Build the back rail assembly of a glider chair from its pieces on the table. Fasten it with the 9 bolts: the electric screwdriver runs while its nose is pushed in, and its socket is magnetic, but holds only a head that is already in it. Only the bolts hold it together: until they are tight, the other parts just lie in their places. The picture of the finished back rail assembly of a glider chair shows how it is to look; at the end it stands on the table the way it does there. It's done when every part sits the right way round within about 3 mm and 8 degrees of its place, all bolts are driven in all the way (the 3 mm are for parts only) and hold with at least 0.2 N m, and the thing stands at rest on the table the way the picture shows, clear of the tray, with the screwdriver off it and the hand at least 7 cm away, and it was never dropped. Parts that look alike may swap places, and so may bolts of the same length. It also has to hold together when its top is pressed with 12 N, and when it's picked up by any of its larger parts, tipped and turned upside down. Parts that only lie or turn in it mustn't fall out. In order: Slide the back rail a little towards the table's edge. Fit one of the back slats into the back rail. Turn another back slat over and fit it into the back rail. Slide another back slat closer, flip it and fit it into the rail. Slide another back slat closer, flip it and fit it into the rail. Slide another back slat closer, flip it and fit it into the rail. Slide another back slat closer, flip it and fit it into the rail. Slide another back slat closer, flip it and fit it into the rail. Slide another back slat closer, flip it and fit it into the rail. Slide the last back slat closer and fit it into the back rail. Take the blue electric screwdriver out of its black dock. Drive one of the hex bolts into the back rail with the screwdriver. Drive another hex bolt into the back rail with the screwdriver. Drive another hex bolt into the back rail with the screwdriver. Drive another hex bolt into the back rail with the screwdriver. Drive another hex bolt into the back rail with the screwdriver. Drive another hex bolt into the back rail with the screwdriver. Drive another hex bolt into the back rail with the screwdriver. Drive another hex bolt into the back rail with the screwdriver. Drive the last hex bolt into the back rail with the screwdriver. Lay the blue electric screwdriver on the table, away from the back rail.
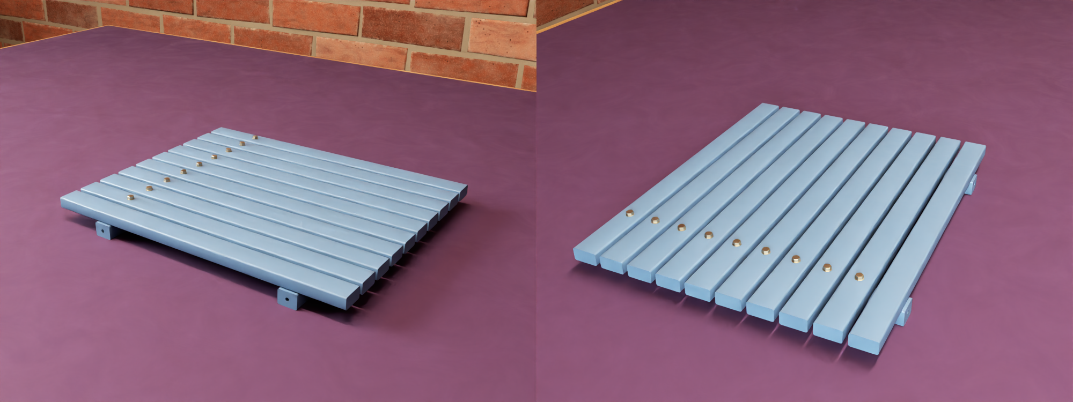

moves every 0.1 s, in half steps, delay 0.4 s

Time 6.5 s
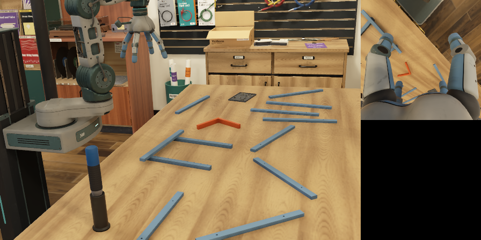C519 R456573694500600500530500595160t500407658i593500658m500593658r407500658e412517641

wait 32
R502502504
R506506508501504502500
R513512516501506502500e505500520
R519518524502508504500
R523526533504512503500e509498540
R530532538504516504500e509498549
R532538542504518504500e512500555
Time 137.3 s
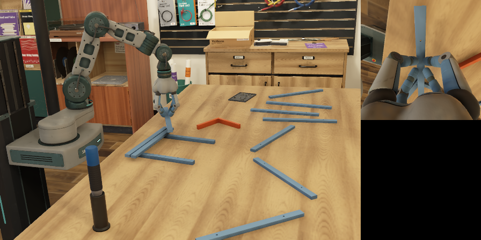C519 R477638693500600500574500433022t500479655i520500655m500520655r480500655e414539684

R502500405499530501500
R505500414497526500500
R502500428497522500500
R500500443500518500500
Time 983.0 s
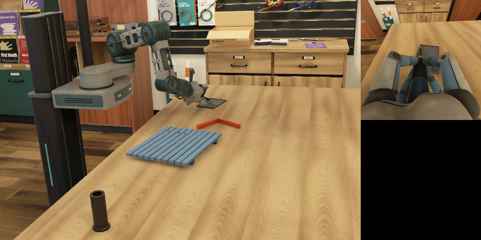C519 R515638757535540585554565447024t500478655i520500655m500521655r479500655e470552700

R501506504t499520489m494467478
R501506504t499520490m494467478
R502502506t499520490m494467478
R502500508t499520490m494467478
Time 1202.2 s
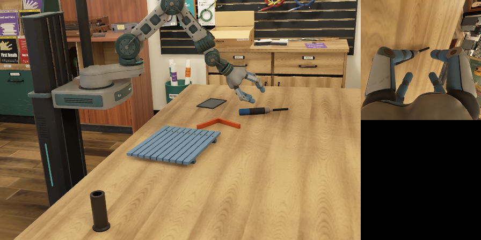C519 R576629727570571503554450432070t500456657i544500657m500545657r455500657e488524726

R480480498497502549500
R483484499499502542500
R487488498498500532500
R489492499499500523500
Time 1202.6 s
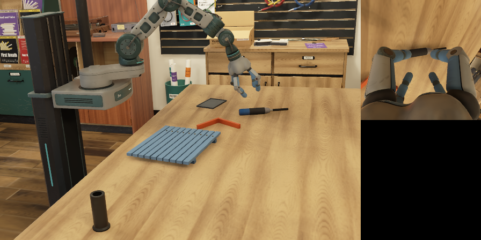C519 R570624726535594501570475433070t500456657i544500657m500545657r455500657e487522727

R494498500500500513500
hold
hold
hold
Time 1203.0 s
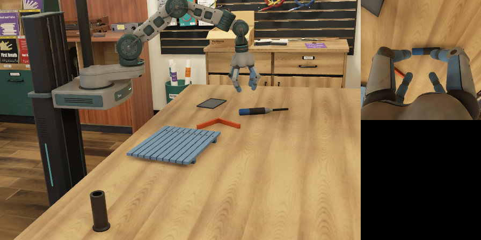C519 R565620726506600500574496433070t500456657i544500657m500545657r455500657e494529726

hold
hold
hold
hold
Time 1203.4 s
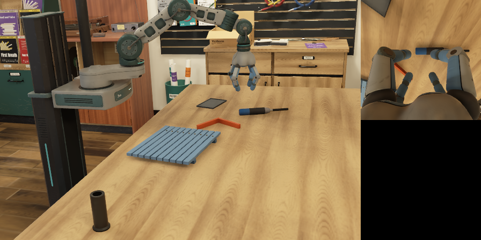C519 R564620726500600500574500433070t500456657i544500657m500545657r455500657e496532726

hold
hold
hold
hold
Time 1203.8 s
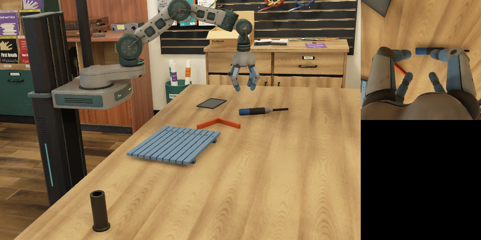C519 R564620726500600500574500433070t500456657i544500657m500545657r455500657e496532726

hold
hold
hold
hold
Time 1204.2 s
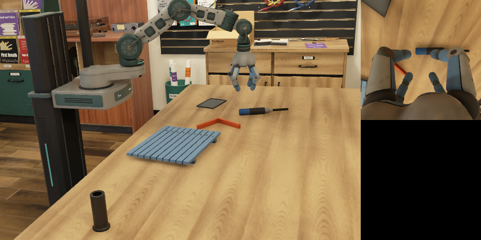C519 R564620726500600500574500433070t500456657i544500657m500545657r455500657e496532726

done
